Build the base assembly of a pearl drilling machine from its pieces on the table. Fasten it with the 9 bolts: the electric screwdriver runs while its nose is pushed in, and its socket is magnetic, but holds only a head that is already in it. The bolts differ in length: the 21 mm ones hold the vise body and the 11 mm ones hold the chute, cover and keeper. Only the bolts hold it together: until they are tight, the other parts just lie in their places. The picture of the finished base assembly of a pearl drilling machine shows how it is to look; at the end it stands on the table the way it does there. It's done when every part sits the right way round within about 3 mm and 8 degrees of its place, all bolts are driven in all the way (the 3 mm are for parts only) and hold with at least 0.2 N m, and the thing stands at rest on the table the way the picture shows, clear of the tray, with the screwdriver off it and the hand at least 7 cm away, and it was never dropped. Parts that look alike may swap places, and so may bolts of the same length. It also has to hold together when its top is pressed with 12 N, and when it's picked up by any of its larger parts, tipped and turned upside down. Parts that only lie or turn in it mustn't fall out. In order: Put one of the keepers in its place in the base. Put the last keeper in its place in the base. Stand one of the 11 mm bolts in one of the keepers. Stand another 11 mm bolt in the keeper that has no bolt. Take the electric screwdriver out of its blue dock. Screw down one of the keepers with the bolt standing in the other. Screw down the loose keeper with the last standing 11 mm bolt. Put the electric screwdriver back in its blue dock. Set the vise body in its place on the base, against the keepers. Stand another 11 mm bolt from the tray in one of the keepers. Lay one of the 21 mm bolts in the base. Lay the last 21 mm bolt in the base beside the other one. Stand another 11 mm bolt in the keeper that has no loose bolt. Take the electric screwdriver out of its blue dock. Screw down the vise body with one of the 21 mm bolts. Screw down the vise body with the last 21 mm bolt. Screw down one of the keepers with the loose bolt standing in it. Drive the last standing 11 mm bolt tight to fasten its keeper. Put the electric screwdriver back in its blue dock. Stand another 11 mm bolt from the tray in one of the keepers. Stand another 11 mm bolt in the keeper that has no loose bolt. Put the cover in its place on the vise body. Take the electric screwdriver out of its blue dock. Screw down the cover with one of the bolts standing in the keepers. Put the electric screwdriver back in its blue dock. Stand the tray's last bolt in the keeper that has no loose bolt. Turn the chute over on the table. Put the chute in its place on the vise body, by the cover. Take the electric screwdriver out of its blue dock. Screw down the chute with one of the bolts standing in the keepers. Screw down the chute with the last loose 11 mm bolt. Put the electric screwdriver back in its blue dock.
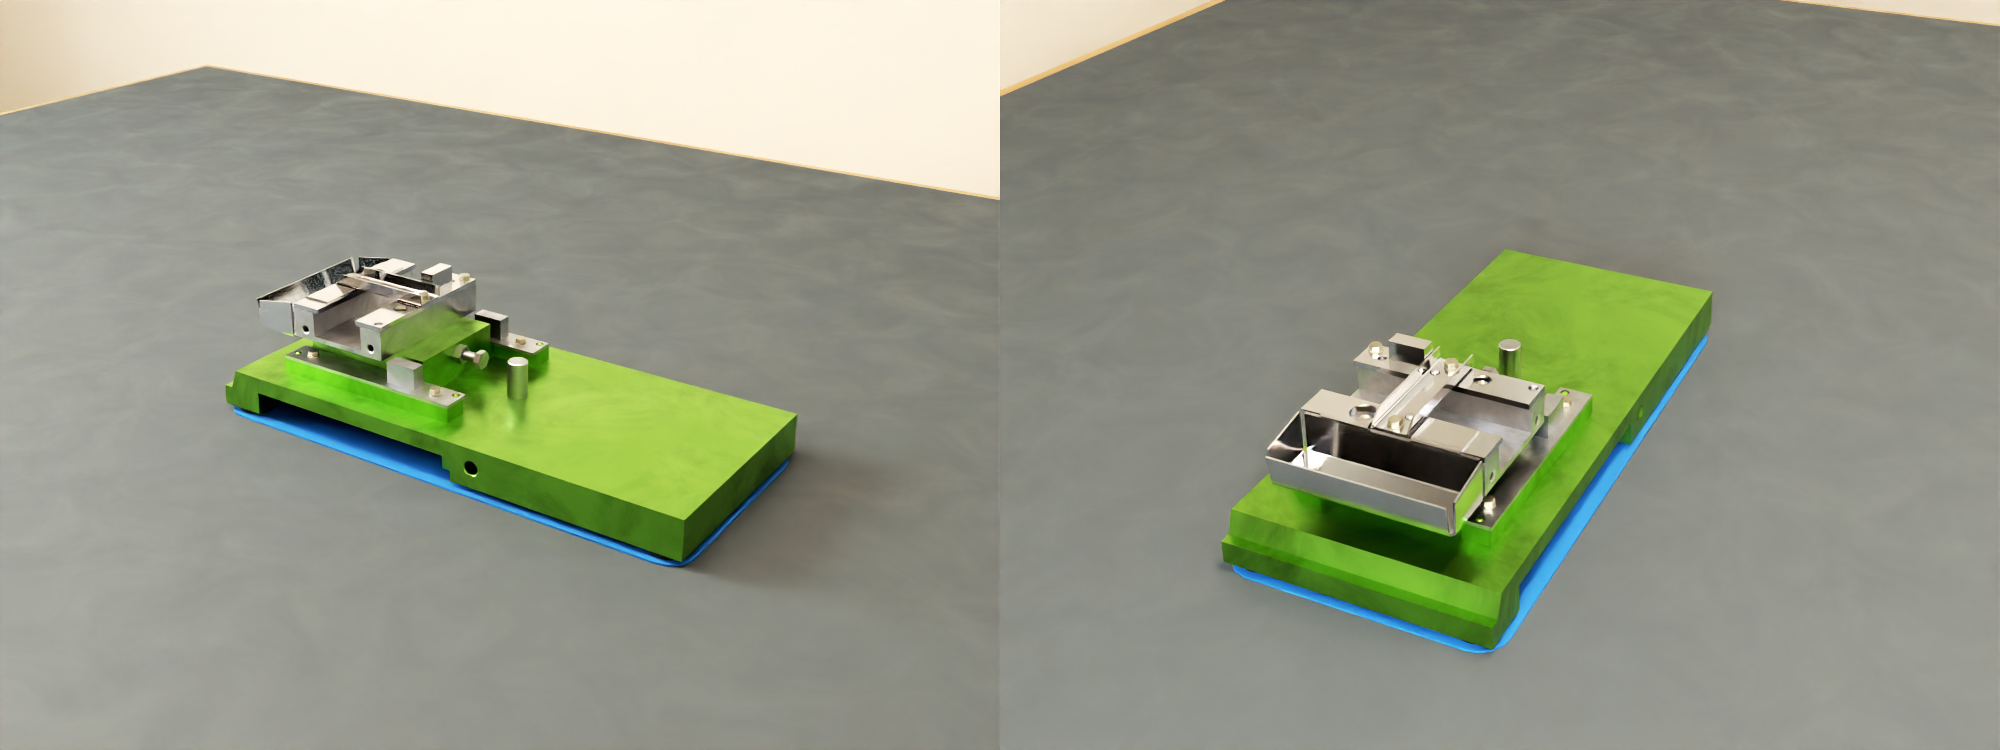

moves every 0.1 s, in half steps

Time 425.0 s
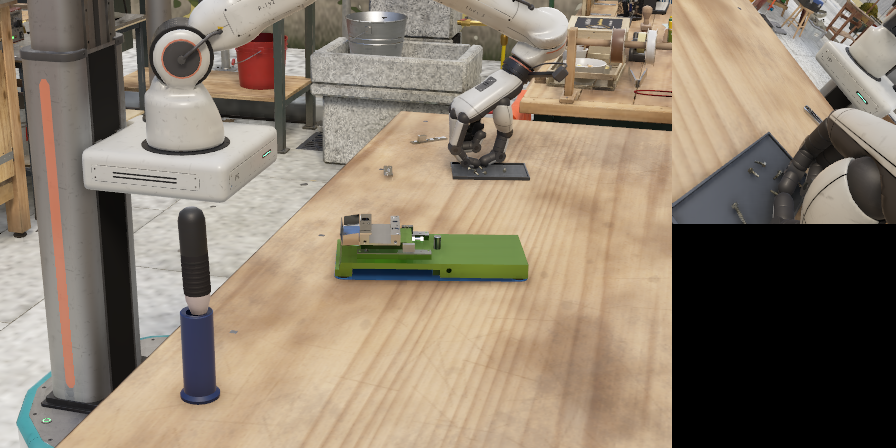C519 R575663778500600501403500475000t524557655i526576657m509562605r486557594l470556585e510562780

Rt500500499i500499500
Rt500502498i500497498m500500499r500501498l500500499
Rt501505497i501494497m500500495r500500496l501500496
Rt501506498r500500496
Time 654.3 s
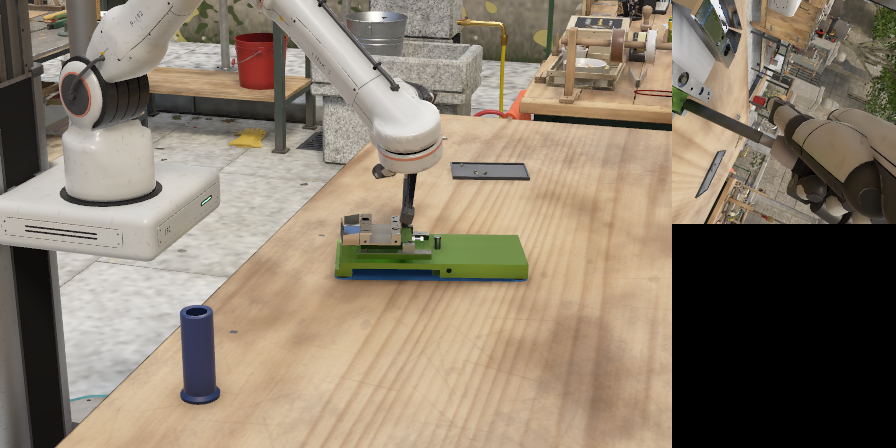C519 R546618671568524569429496571000t593635613i531549592m508549579r483549574l460556585e459542658

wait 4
R499498502
hold
hold
hold
R499498502
R499502502
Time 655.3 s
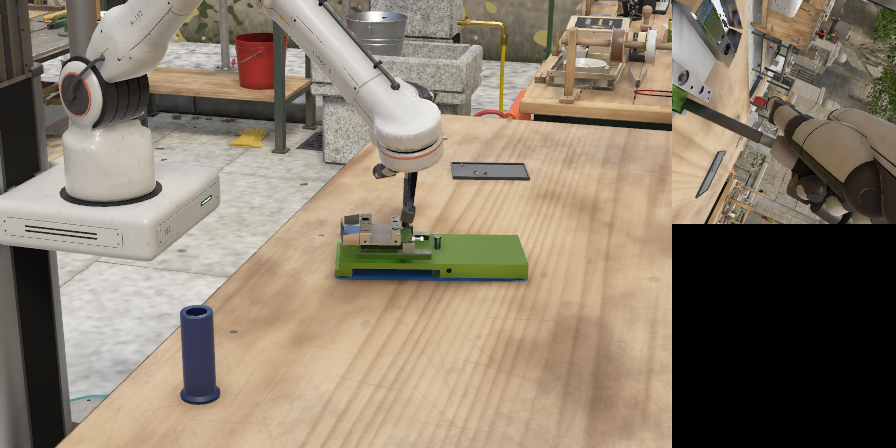C519 R547618671568525569429496571000t593635613i531549592m508549579r483549574l460556585e459542658

R499506502
R497506501
R497506501
hold
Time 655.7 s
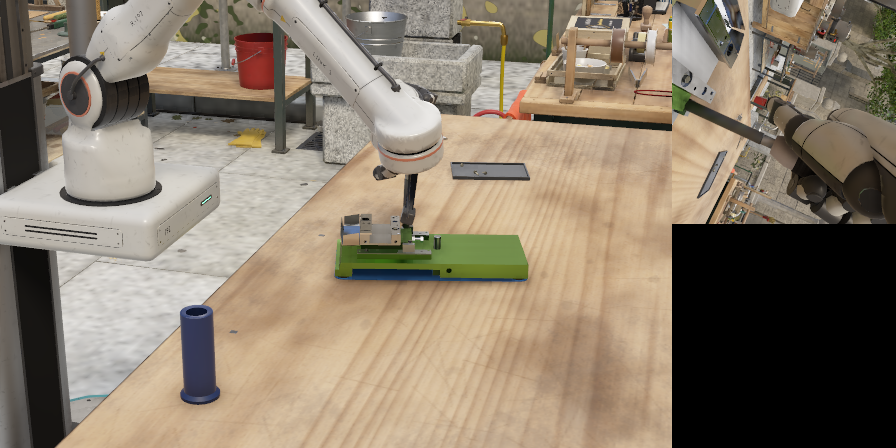C519 R547618671568525569429496571000t593635613i531549592m508550579r483549574l460556585e460542658

hold
hold
hold
hold
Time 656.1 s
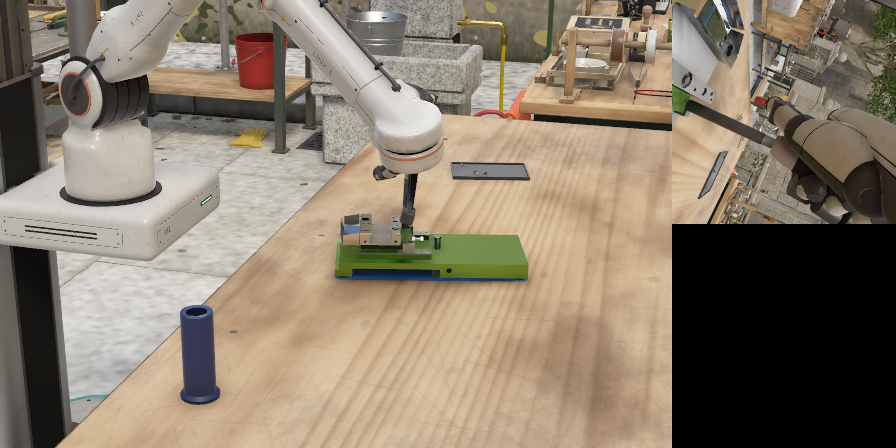C519 R547619671568526569429496571000t593635613i531549592m508550579r483549574l460556585e460542658

hold
hold
hold
hold
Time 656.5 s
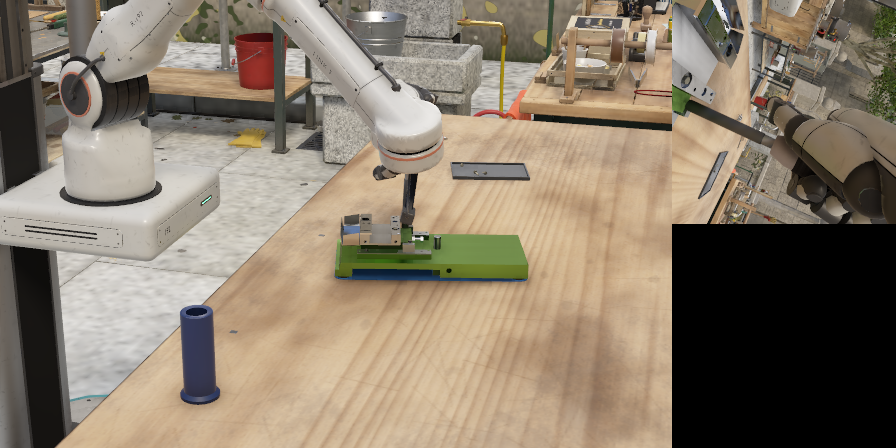C519 R547619671568526569430496571000t593635613i531549592m508550579r483549574l460556585e460542658

hold
R497500501
R498494499
R499494502
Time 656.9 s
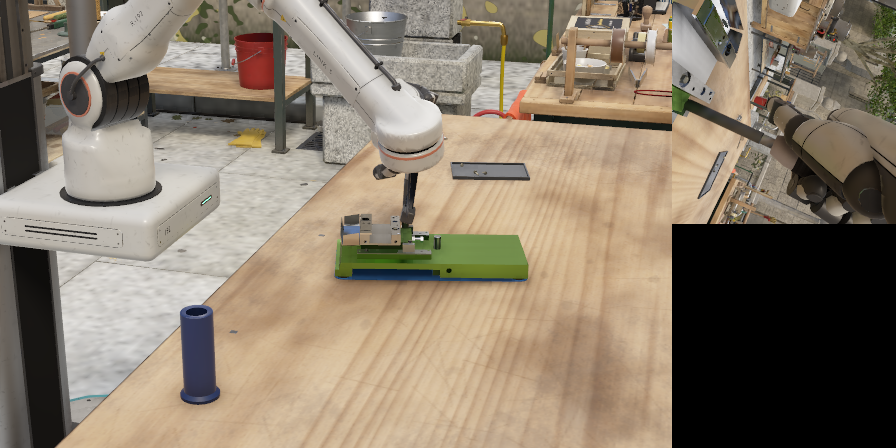C519 R547618671568526569429496571000t593635613i531549592m508550579r483549574l460556585e460542658

hold
hold
hold
hold
R499498502
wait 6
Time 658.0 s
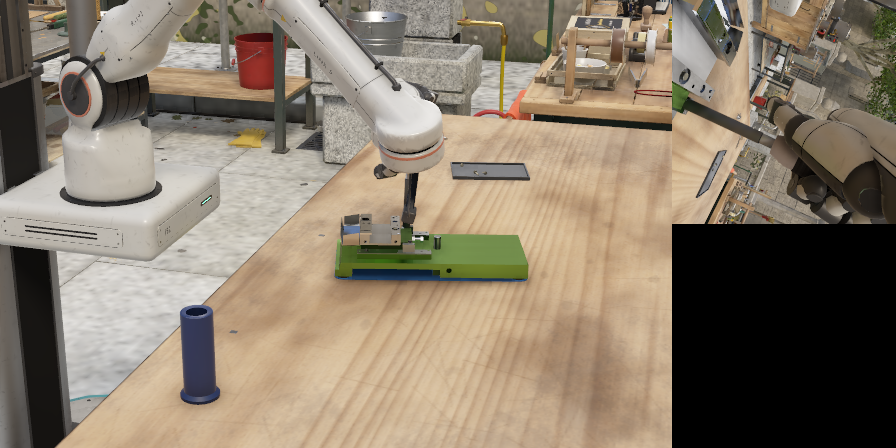C519 R547618671568525569429496571000t593635613i531549592m508549579r483549574l460556585e460542658

R497500501
R497502501
R497504501
hold
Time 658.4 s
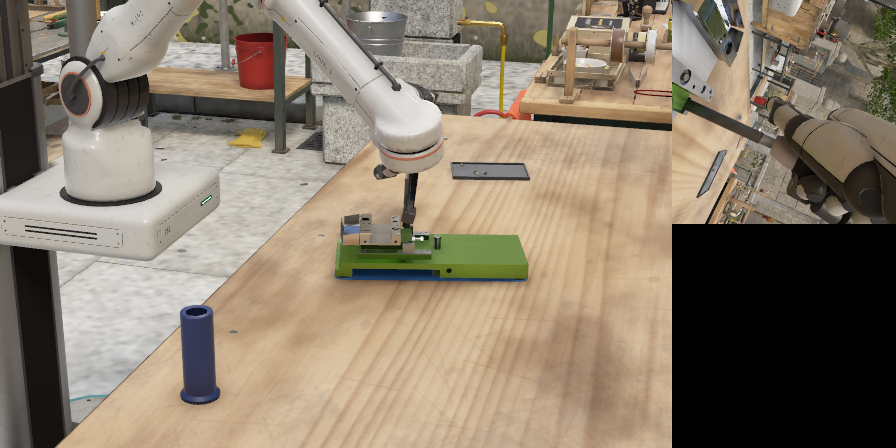C519 R547618671568525569429496571000t593635613i531549592m508549579r483549574l460556585e460542658

R497504501
hold
hold
R497502501
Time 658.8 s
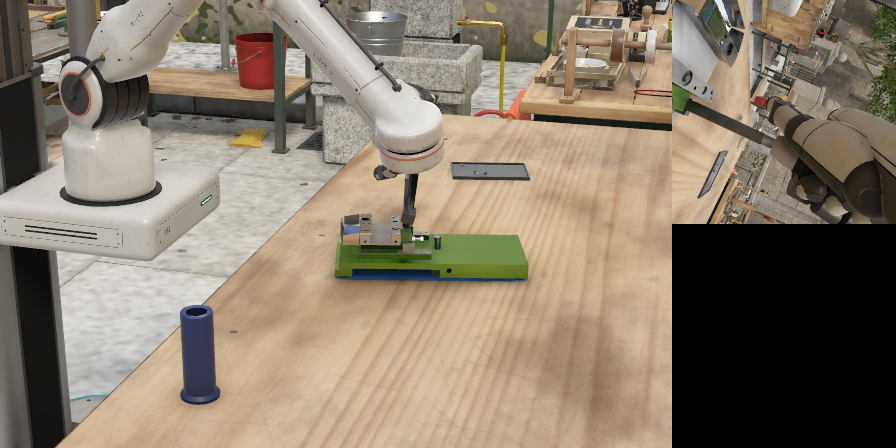C519 R547618671568525569429496571000t593635613i531549592m508550579r483549574l460556585e460542658

hold
hold
hold
hold
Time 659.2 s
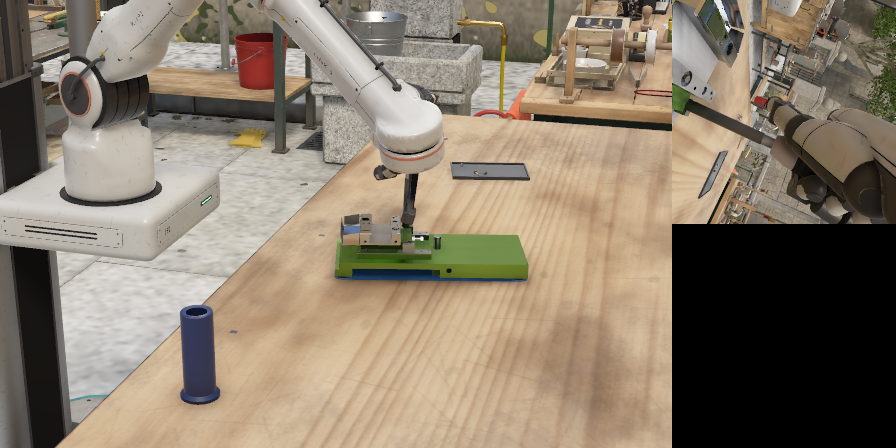C519 R547619671568526569430496571000t593635613i531549592m508550579r483549574l460556585e460542658

hold
hold
hold
R497500501
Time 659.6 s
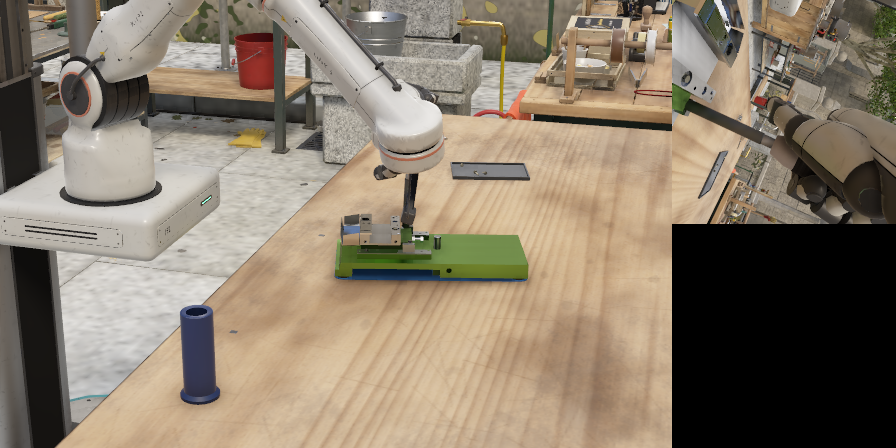C519 R547619671568526569430496571000t593635613i531549592m508550579r483549574l460556585e460542658

R497496501
R497494501
R496496498
R497498497
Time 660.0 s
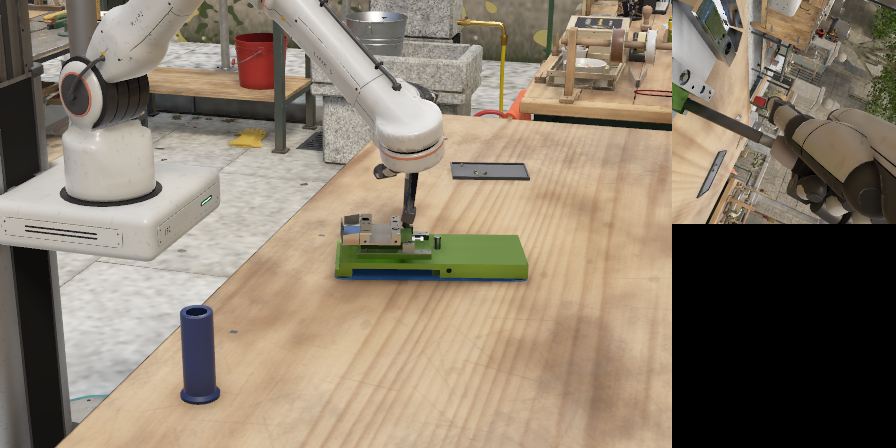C519 R547618671568525569429496571000t593635613i531549592m508550579r483549574l460556585e460542658

hold
hold
R499498502
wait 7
R497500501
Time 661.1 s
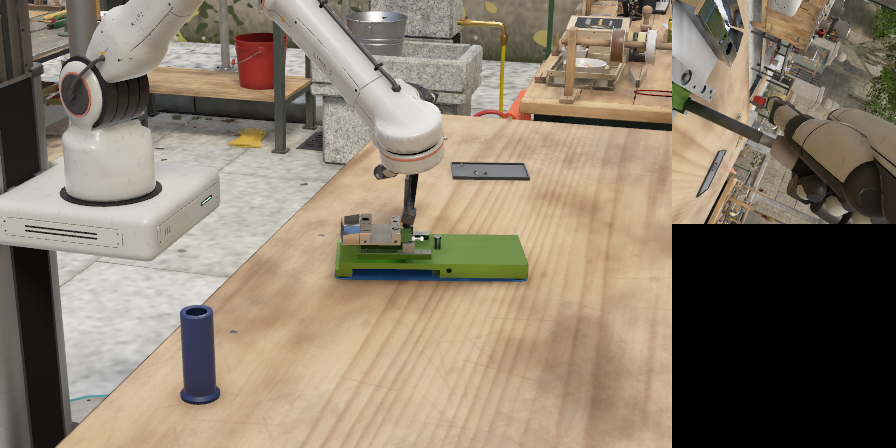C519 R547618671568525569429496571000t593635613i531549592m508550579r483549574l460556585e460542658

R498504499
hold
R497504501
hold
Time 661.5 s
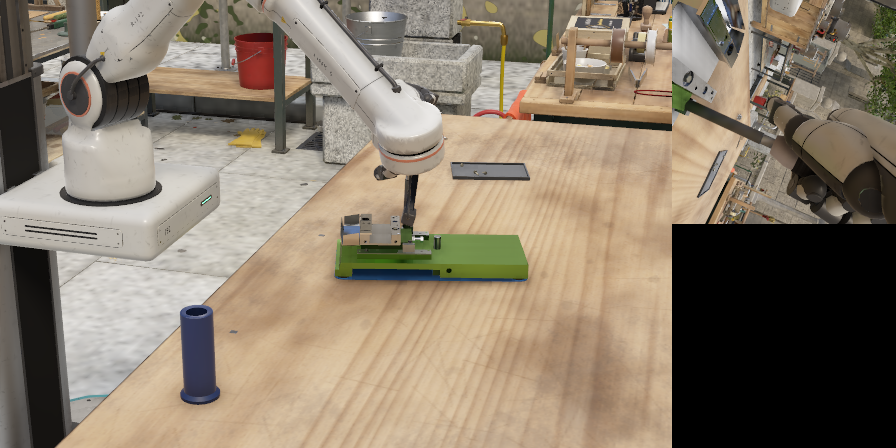C519 R547618671568525569430496571000t593635613i531549592m508550579r483549574l460556585e460542658

R497502501
hold
hold
R497502501
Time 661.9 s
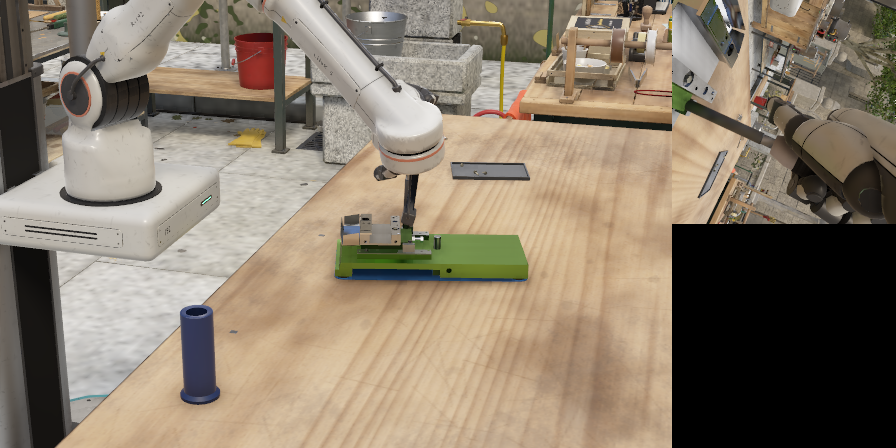C519 R547618671568525569429496571000t593635613i531549592m508550579r483549574l460556585e460542658

hold
hold
hold
hold
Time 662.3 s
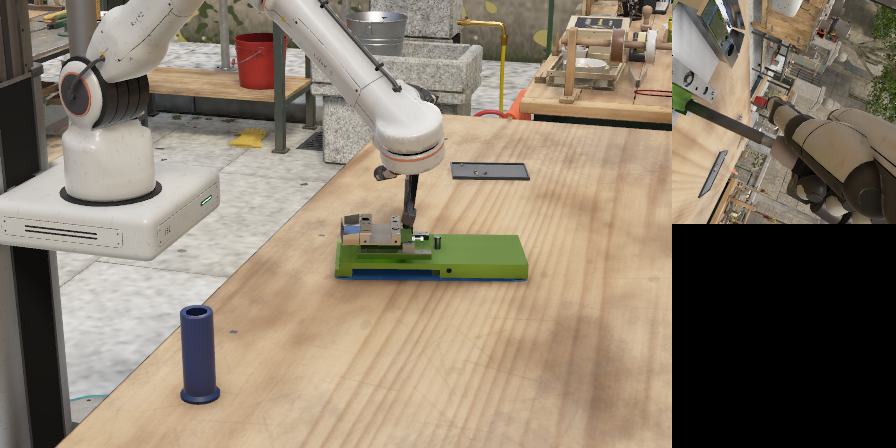C519 R547619671568525569429496571000t593635613i531549592m508550579r483549574l460556585e460542658

hold
R497496501
R497484501
R499474502
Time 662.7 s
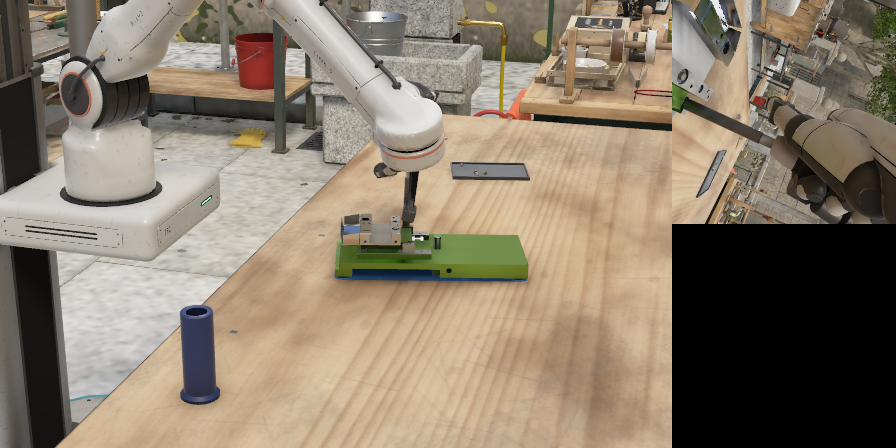C519 R547617671568525569429496571000t593635613i531549592m508550579r483549574l460556585e460542658

R501468503
R500474504
R500484504
hold
